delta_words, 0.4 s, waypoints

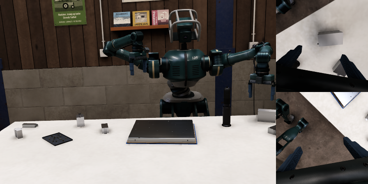R -8 247 1692, 0 100 0, -63 0 -78, 110. L 640 382 1476, -1 100 0, 72 0 -69, 103. Base. Camera 1279, -1 21 98, 100 5 0

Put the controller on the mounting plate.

R down 1 L right 36 down 45 near 2 ccw 19
